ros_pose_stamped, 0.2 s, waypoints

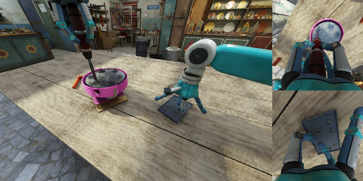R 449 -135 35, -1 0 -100, 97 -25 -1, 8, tips 0 -11 111, 96 0 109, 0 11 111, -90 0 114. L 447 203 280, 0 -4 -100, 34 94 -4, 23, tips 0 18 122, 20 0 123, 0 -18 122, -16 0 123. Base. Head 7 37. Camera 163 11 317, 79 10 -60, 13 -99 0
right_pose: {position: {x: 0.4487, y: -0.1346, z: 0.0346}, orientation: {x: -0.790, y: -0.614, z: 0.002, w: 0.002}}
right_gripper: {position: 0.0077}
right_thumb: {thumb_x: 0.0000, thumb_y: -0.0106, thumb_z: 0.1109}
right_index: {index_x: 0.0961, index_y: 0.0000, index_z: 0.1087}
right_middle: {middle_x: 0.0000, middle_y: 0.0105, middle_z: 0.1108}
right_ring: {ring_x: -0.0900, ring_y: 0.0000, ring_z: 0.1138}
left_pose: {position: {x: 0.4469, y: 0.2033, z: 0.2802}, orientation: {x: 0.171, y: 0.985, z: -0.020, w: 0.006}}
left_gripper: {position: 0.0228}
left_thumb: {thumb_x: 0.0000, thumb_y: 0.0182, thumb_z: 0.1223}
left_index: {index_x: 0.0201, index_y: 0.0000, index_z: 0.1226}
left_middle: {middle_x: 0.0000, middle_y: -0.0180, middle_z: 0.1221}
left_ring: {ring_x: -0.0164, ring_y: 0.0000, ring_z: 0.1225}
base: {forward: 0.0000, left: 0.0000, turn_left: 0.000}
head: {pan: 0.126, tilt: 0.640}

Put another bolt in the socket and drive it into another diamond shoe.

right_pose: {position: {x: 0.4485, y: -0.1346, z: 0.0347}, orientation: {x: -0.789, y: -0.614, z: 0.002, w: 0.002}}
right_gripper: {position: 0.0079}
right_thumb: {thumb_x: 0.0000, thumb_y: -0.0107, thumb_z: 0.1109}
right_index: {index_x: 0.0962, index_y: 0.0000, index_z: 0.1089}
right_middle: {middle_x: 0.0000, middle_y: 0.0109, middle_z: 0.1109}
right_ring: {ring_x: -0.0937, ring_y: 0.0000, ring_z: 0.1105}
left_pose: {position: {x: 0.4471, y: 0.2022, z: 0.2743}, orientation: {x: 0.171, y: 0.985, z: -0.020, w: 0.006}}
left_gripper: {position: 0.0077}
left_thumb: {thumb_x: 0.0020, thumb_y: -0.0038, thumb_z: 0.1092}
left_index: {index_x: -0.0169, index_y: -0.0020, index_z: 0.0936}
left_middle: {middle_x: 0.0090, middle_y: 0.0160, middle_z: 0.0981}
left_ring: {ring_x: 0.0107, ring_y: -0.0020, ring_z: 0.1045}
base: {forward: -0.0001, left: 0.0000, turn_left: 0.000}
head: {pan: 0.124, tilt: 0.640}
